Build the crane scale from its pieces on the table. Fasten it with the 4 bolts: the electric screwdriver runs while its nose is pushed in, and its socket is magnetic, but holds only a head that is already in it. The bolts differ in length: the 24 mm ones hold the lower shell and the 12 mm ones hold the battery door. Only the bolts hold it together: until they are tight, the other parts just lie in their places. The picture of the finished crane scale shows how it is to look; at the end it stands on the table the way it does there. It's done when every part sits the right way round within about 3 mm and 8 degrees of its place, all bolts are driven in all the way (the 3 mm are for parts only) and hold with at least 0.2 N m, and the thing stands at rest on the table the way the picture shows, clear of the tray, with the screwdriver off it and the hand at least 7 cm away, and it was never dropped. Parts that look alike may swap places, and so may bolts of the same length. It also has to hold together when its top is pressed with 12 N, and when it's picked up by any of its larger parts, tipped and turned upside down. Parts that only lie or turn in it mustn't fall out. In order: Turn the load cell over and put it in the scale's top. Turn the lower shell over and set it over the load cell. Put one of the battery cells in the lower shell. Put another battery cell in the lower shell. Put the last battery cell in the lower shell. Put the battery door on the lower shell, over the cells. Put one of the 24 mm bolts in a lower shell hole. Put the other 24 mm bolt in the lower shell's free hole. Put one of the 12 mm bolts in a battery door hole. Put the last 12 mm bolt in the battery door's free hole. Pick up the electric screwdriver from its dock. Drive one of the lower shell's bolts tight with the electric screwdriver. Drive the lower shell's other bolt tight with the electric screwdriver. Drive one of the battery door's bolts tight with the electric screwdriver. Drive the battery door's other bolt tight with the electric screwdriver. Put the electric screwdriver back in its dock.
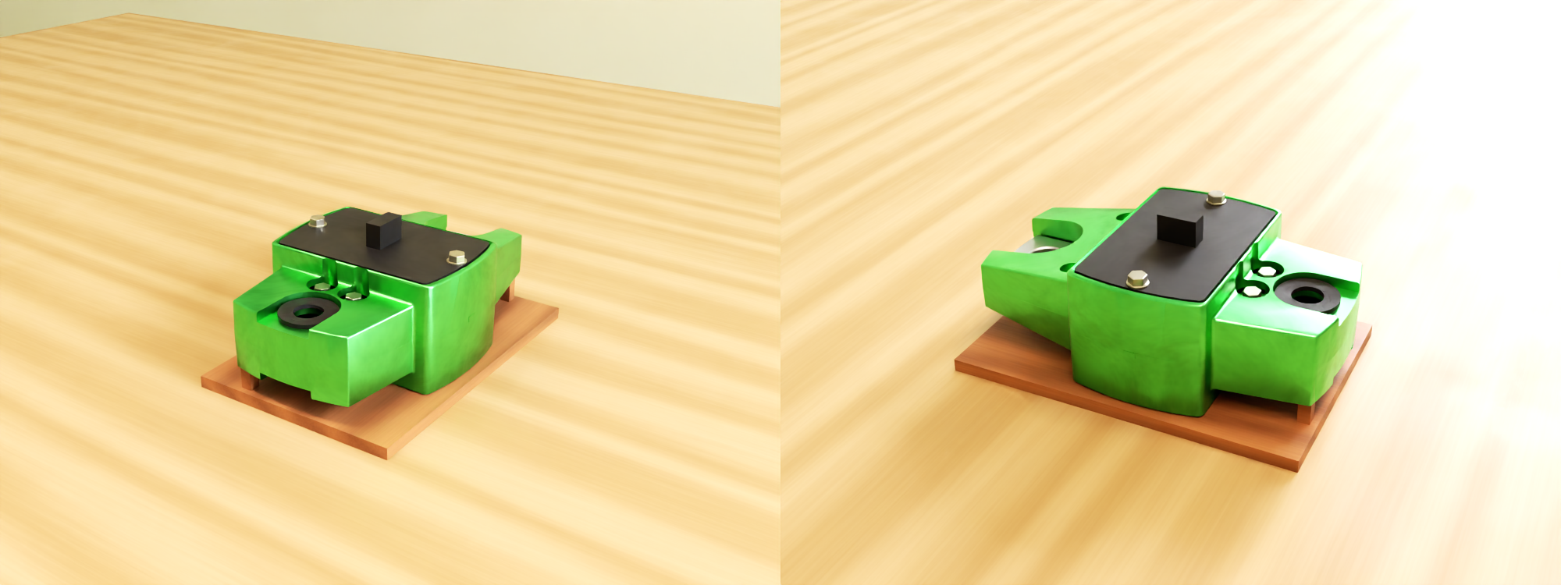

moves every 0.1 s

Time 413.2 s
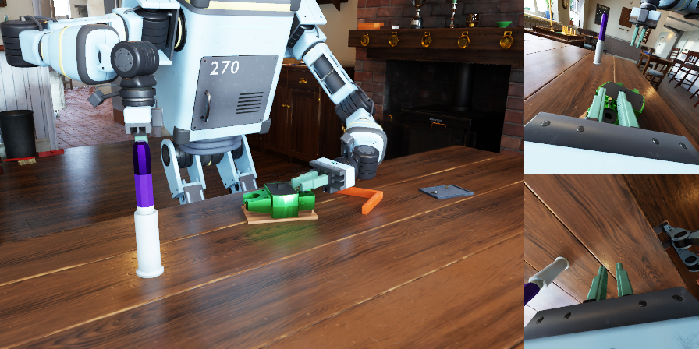C516 R438566490500600500484500599017e370504526 L518584519418510444443498582016e569555624

hold
hold
L501495501500500499500
L503489502501500498500
L507488504505500493500
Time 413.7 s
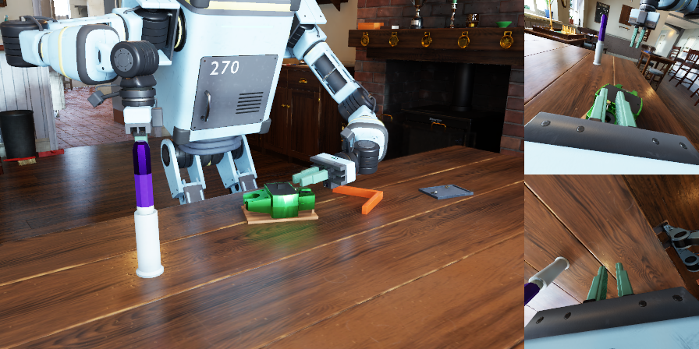C516 R438566490500600500484500599017e370504526 L519581520418513444443498582016e572554625

L509490506509500487500
L511490507511500483500
L512491508513501481500
L512492507512501482500
L510494506510500485500e519454488
